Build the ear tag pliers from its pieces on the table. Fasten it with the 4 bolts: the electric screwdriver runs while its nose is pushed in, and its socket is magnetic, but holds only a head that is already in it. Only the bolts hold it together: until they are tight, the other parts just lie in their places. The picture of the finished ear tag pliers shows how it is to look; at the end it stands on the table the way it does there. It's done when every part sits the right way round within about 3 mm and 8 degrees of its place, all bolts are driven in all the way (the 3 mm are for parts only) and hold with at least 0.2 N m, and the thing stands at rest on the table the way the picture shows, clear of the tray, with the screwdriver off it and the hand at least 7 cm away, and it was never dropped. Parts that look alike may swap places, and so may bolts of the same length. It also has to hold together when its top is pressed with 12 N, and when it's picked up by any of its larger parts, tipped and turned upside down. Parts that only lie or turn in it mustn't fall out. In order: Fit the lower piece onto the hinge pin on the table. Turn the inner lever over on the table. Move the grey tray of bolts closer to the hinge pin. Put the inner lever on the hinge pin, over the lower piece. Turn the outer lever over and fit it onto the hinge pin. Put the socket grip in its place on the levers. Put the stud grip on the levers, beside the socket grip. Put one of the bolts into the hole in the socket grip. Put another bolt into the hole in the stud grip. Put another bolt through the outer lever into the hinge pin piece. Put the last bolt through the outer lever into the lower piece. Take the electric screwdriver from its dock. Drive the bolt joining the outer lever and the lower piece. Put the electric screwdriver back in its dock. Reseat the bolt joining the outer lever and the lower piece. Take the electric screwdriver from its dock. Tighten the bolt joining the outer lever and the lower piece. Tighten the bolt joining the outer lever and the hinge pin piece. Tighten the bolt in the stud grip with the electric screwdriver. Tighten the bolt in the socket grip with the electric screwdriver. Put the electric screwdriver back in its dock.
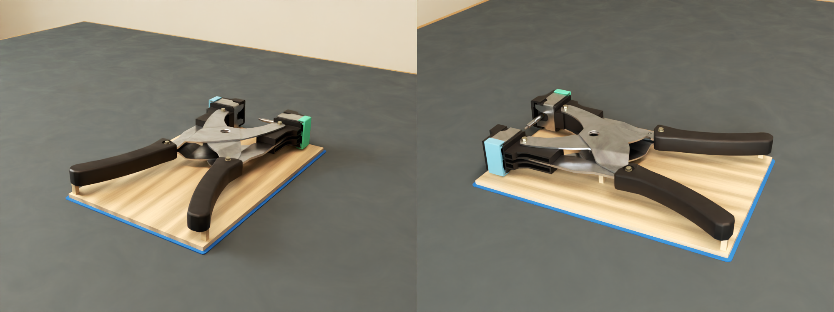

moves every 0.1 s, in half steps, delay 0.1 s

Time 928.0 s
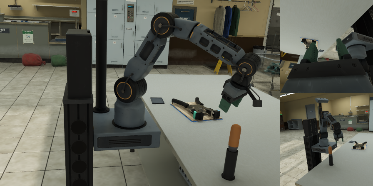C517 R593587502490593536422515439056e529513524

R485484387466482489500
R486496393468484489500
R488510403472484490500
R491518425476488491500
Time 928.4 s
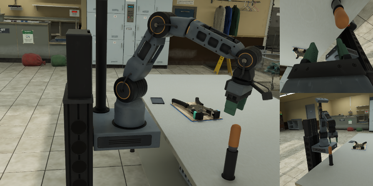C517 R591583479496599513432506427056e526513521

R496518446483492494500
R497512468489494496500
hold
hold
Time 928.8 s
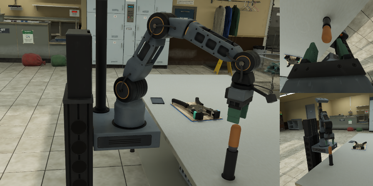C517 R589586467500600501437501423056e526513518

hold
hold
hold
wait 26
R500506500
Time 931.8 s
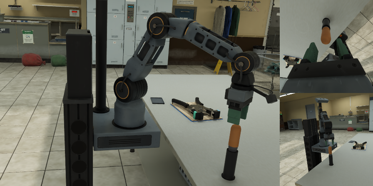C517 R589586467500600500437500422056e526513518

R500516500
R500528500500500500492
R502538498
R502544498
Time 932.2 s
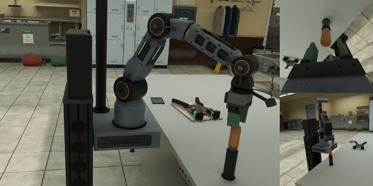C517 R589591467500600500437500422056e527514518

R502548498
R502542500
R500536502
R500528502
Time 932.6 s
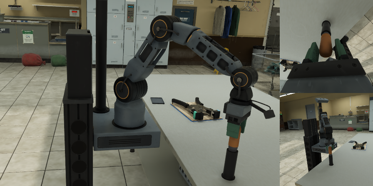C517 R590600466500600500437500422048e529516516

R500518502
R500510502
R500504500
hold
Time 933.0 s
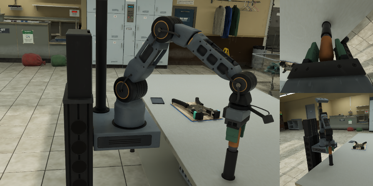C517 R590603467500600500437500422048e530517515

R500500500500502500460
R500500500500502500460
R500500500500500500460
R500500500500498500460
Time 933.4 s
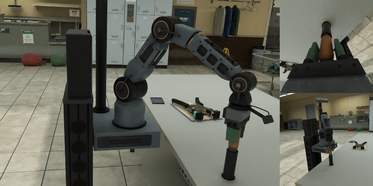C517 R590603467500600500437500423040e531517515

R500500500500500500464
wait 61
R500494500
R500484500
R500466500
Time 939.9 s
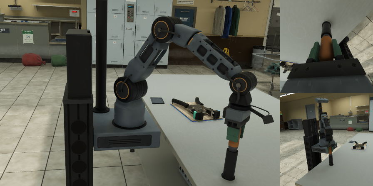C517 R590603467500600500437500423034e530517515

R500448500
R500436498
R500434498
R502432498
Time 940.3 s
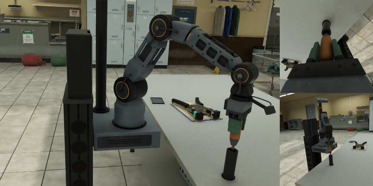C517 R590594467500600500437500423034e528515517

R502430500
R501432506500498500500
R502438514500496500500
R506450529500492500500
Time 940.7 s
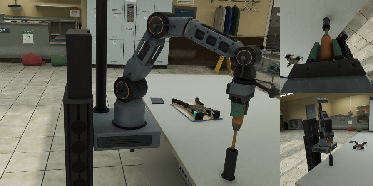C517 R590582466500600500437500423034e525513519

R510464551500486500500
R513480575500478500500
R514496591500474500500
R515506601500472500500
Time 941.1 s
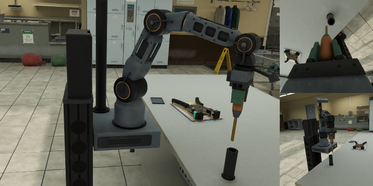C517 R591573474500600500443500418034e523510524

R516510609500470500500
R515510611500468500500
R515512611502468502500
R516512609502470500500
